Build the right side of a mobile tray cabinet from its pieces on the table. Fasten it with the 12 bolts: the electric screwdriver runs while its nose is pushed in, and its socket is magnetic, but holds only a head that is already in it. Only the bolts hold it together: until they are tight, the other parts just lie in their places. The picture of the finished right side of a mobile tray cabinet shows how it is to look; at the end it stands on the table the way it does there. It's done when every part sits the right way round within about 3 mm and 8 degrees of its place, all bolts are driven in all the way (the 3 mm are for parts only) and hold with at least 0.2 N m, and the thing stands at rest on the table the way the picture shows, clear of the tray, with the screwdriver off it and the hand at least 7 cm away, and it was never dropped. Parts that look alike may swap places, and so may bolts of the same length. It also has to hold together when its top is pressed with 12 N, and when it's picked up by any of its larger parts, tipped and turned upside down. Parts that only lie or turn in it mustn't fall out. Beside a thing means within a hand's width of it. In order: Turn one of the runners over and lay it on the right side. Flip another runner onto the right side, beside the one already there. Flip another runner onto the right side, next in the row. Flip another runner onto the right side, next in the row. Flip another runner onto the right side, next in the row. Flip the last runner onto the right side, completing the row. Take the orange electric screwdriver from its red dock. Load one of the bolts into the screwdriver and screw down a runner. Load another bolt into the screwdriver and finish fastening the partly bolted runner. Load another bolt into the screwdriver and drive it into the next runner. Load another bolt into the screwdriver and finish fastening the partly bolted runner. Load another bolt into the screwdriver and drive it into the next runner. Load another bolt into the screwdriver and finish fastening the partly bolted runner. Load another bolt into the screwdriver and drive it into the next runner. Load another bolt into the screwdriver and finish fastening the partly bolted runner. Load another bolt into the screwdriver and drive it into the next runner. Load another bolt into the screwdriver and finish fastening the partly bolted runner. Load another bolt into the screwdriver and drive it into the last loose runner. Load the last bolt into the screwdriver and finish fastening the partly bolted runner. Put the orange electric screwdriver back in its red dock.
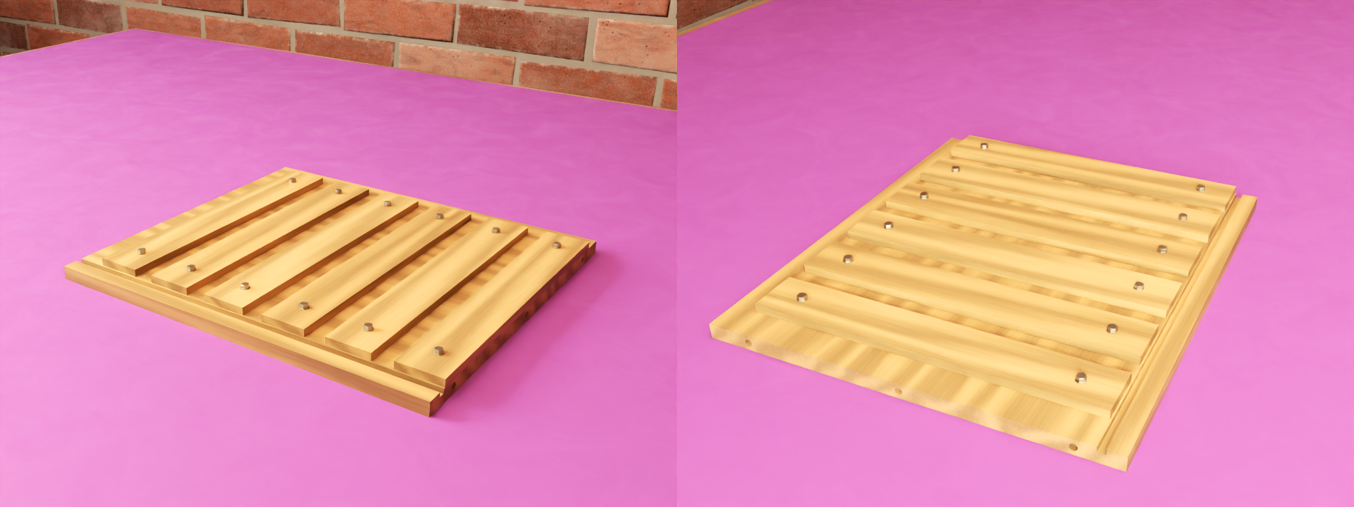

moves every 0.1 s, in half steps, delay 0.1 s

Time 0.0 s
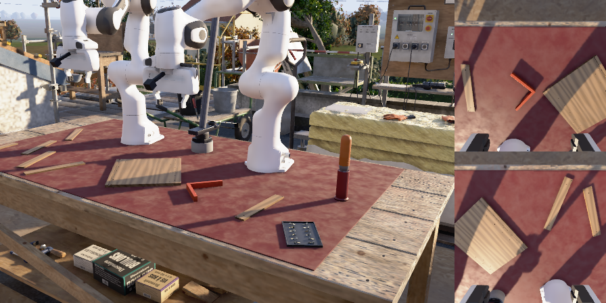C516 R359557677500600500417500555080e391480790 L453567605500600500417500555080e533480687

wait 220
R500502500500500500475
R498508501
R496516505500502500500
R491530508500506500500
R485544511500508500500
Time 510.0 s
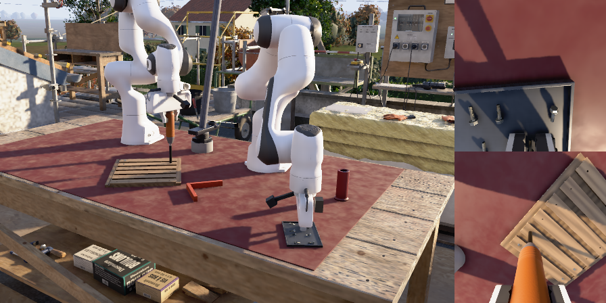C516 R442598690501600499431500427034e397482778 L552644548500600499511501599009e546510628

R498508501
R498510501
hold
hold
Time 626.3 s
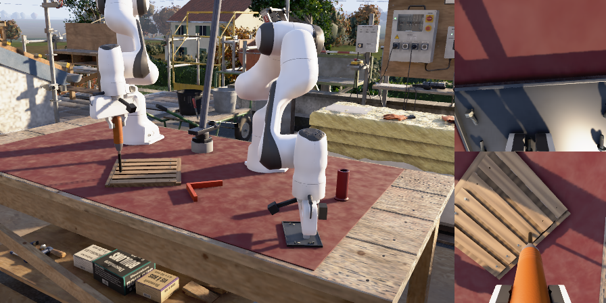C516 R396596660505600497436501423034e386485763 L553645537500600499510501599010e547516623

R500466500500494500500
hold
R500498500
hold
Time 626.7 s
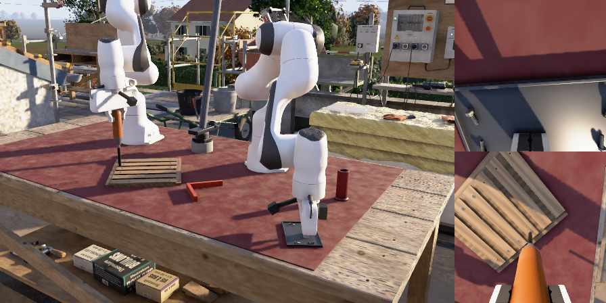C516 R396591660505600497439500421034e388483766 L553645537500600499510501599002e547516623

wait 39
R505496497 L500498500
R510492494 L500494500
R521486488 L498486501
R530480483500502500500 L497478502501498502500
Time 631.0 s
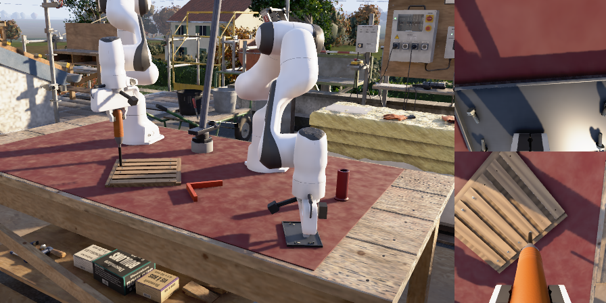C516 R398590659505600497439501421034e388484766 L553644537500600499510501599002e547515624

R546472476 L492474507504494503500
R557464470500504500500 L486472512505490504500
R568456462498504501500 L473472525508482507500
R575452458498504501500 L461472533514474508500
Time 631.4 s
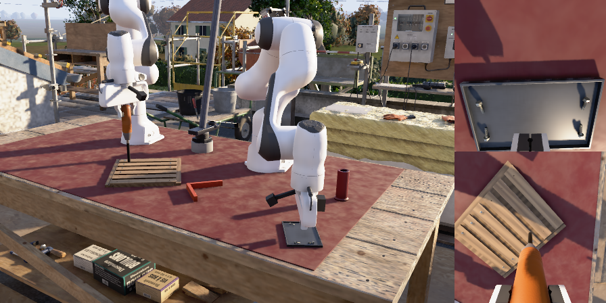C516 R408584654504600497437501422034e388484764 L550638539498600501504499600002e547512626

R578454459500504500500 L448474546518466511500
R573456459499504498500 L438480558523460512500
R575454458499504498500 L432482563526454513500
R578452456 L429486565528452514500
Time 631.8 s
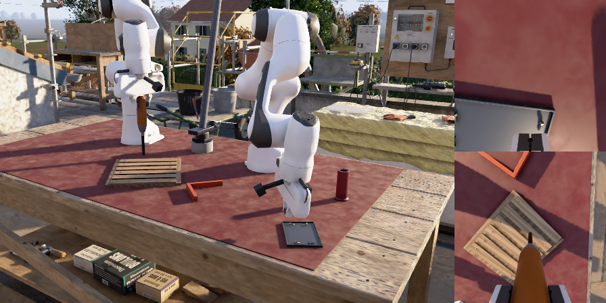C516 R424574645504600497435500424034e390487758 L539633550488598513478485596002e544506631

R577454457500504500500 L427486566532452512500
R572460460 L426486569534452511500
R563470465497504499500 L427486566534456508500
R552478471 L431486562534458508500
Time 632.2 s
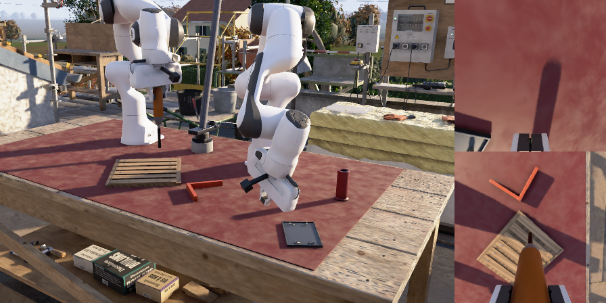C516 R440565636504600497433500426034e392491748 L523630564473592527448462576002e541501636

R537486479499502498500 L431486562537458504500
R525490488 L430484562539458504500
R515496494 L427484566540460503500
R508500498 L429484565542460502500
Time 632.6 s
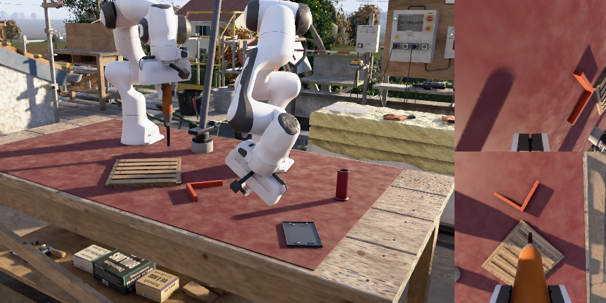C516 R447563632504600496431500427034e394495743 L508627577459582540430444544002e538498638

L427484566546462500500
R500500500 L426482564546464497500
L430484562545466495500
L433484561545470495500
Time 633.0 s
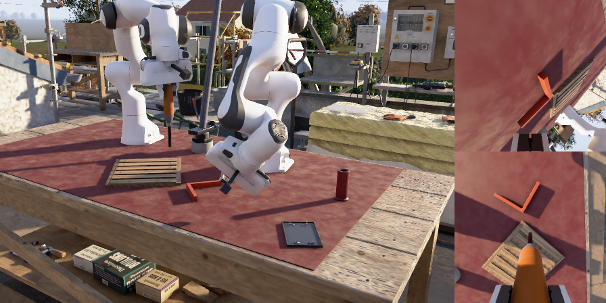C516 R448563632504600496431500427034e395496742 L493624591447568551422438502002e536497640

L432486563547472494500
L429486565549472493500
L427486566551474492500
L429484565552476491500
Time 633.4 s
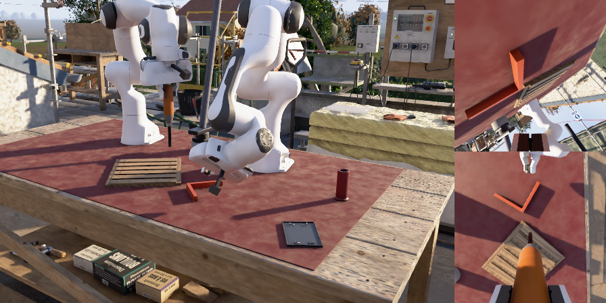C516 R448563632504600496431500427034e395496742 L478621605438551560422448464002e533497641

L429484565554478490500
L429484565554482490500
L431484562550484490500
L434486558545486491500
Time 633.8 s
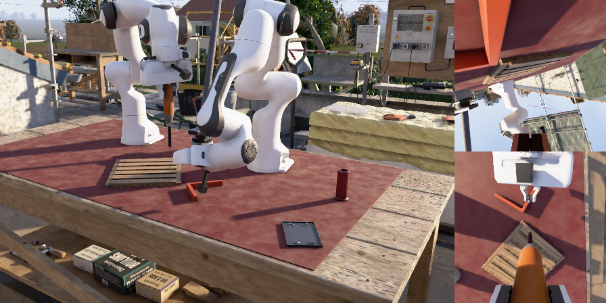C516 R448563632504600496431500427034e395496742 L463617618432531566427475437002e529498640

L443488550537490493500
L453492543529494495500
L464496534521496497500
L472500527515496498500
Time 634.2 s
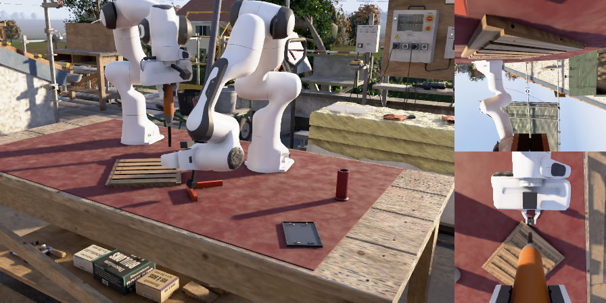C516 R448563632504600496432500427034e395496742 L451615629429518568430496428002e525500638

L482500517
L491502512
L496500505
hold
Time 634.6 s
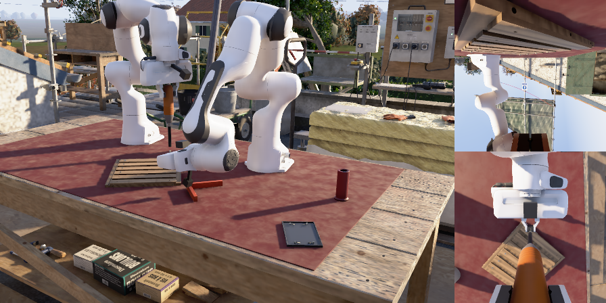C516 R448563632504600496431500427034e395496742 L448615632428515568432500427002e524501638

L500500500
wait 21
R500500500
R499504498
R499510498
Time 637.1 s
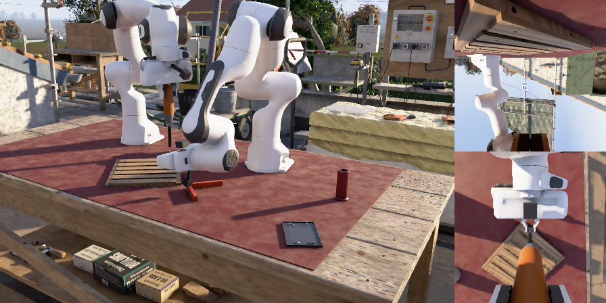C516 R448563632504600496432500427034e395496742 L448615632428515568431500427002e524501638

R498512501
R498512501 L500498500
R500510500
R500510500
